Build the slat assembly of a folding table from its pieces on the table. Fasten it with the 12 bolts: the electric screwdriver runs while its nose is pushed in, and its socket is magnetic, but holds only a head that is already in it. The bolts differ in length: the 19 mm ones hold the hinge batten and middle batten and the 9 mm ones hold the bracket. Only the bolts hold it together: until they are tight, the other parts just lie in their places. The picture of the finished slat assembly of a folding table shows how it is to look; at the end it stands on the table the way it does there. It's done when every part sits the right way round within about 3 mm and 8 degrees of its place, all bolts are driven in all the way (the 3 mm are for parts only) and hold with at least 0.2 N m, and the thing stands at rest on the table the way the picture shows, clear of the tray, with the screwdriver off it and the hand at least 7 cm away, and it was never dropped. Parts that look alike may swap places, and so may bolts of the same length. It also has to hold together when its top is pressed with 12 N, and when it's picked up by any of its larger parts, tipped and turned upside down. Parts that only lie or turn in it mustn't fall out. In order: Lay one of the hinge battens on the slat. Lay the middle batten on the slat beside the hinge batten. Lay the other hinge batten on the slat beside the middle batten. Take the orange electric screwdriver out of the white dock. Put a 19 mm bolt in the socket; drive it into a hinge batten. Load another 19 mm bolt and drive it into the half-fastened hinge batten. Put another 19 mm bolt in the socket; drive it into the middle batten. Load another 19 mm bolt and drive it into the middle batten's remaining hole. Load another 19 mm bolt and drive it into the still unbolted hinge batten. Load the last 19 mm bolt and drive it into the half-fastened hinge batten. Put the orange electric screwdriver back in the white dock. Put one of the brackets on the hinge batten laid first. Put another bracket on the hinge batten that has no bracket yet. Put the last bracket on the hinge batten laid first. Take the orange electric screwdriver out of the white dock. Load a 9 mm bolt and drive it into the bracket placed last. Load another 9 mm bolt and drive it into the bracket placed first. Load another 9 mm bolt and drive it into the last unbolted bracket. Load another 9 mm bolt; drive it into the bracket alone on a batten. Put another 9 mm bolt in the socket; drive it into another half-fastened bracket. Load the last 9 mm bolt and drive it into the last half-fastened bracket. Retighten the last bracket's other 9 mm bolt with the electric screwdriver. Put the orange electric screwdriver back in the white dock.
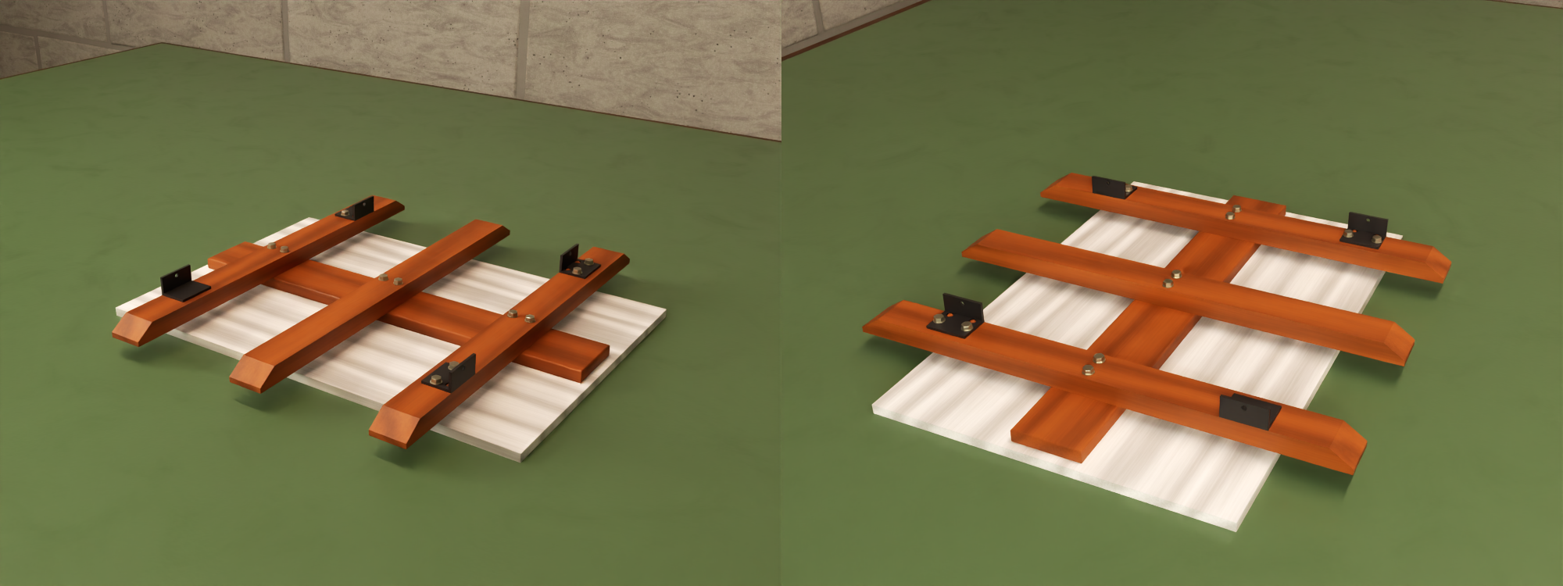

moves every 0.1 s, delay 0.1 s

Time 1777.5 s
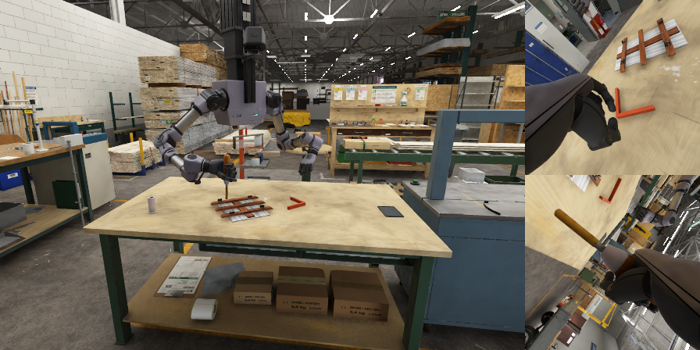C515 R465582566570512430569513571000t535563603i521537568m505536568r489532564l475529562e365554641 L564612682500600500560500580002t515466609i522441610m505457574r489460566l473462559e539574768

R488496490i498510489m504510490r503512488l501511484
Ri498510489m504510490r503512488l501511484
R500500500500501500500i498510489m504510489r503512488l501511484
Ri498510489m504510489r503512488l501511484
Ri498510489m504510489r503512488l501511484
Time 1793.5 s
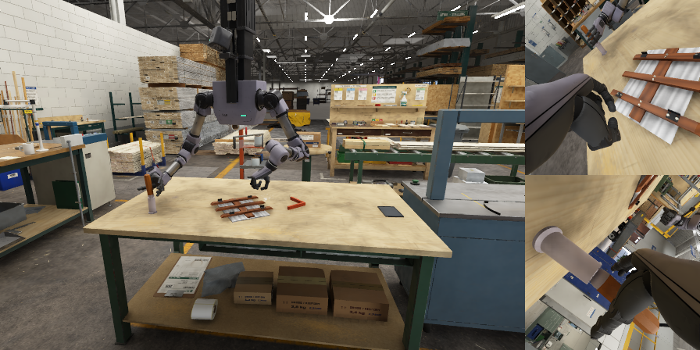C515 R344618631469508405595511470096t515488623i526605625m505606626r484606622l460602603e378576741 L494612609500600500599500489002t515466609i522441610m505457574r489460566l473462559e555574674

R515499537
R511500527
R505500513
hold
hold
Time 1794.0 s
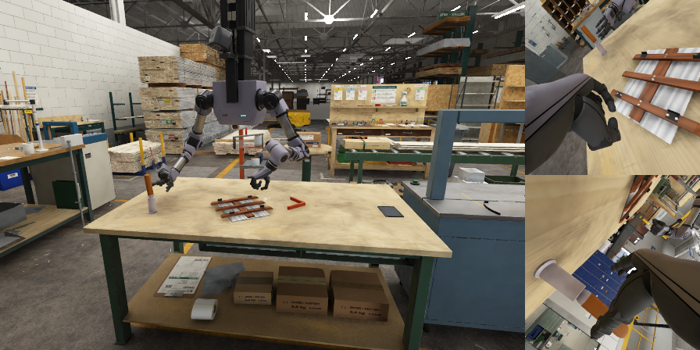C515 R350618648470508405595512471096t515488623i526605625m505606626r484607622l460602603e381570757 L494612609500600500599500489002t515466609i522441610m505457574r489460566l473462559e555574674

hold
hold
hold
hold
hold
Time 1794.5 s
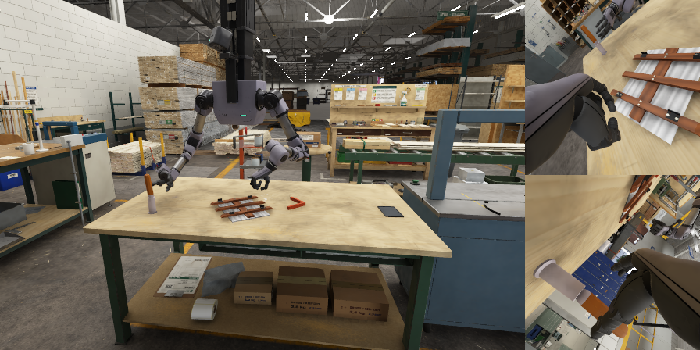C515 R350618648470508405595511471096t515488623i526605625m505606626r484607622l460602603e381570757 L494612609500600500599500489002t515466609i522441610m505457574r489460566l473462559e555575674

hold
hold
hold
hold
hold
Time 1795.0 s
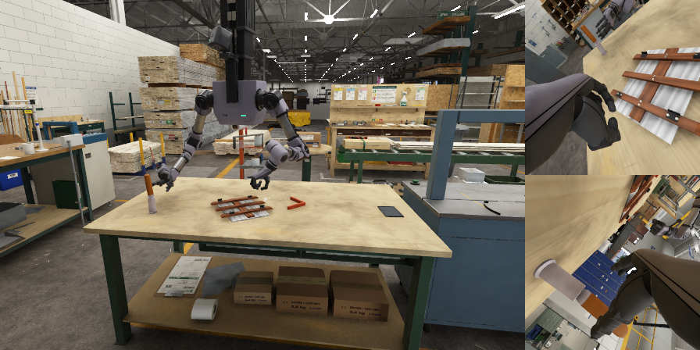C515 R350618648470508405595511471096t515488623i526605625m505606626r484607622l460602603e381570757 L494612609500600500599500489002t515466609i522441610m505457574r489460566l473462559e555575674

done
